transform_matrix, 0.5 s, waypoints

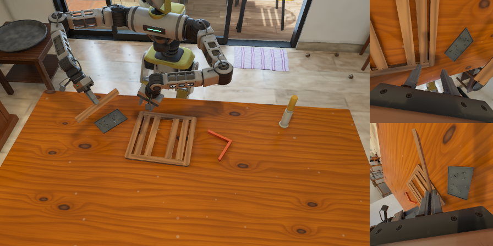R 496 -153 180, 21 61 -76, -25 -72 -64, 5. L 411 64 143, -9 -37 -92, -2 -93 37, 48. Base. Camera 1267 555 1171, -61 -21 -77, -32 95 0
right matrix: 0.944 -0.252 0.212 0.496 -0.329 -0.722 0.608 -0.153 0.000 -0.644 -0.765 0.180; gripper: 0.005
left matrix: 0.996 -0.019 -0.091 0.411 -0.052 -0.928 -0.370 0.064 -0.077 0.373 -0.925 0.143; gripper: 0.048
base: 0.000 0.000 0.000

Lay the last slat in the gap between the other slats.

right matrix: 0.967 -0.180 0.181 0.499 -0.255 -0.681 0.687 -0.124 -0.001 -0.710 -0.704 0.194; gripper: 0.000
left matrix: 0.978 -0.143 -0.152 0.434 -0.206 -0.765 -0.610 -0.033 -0.029 0.628 -0.778 0.203
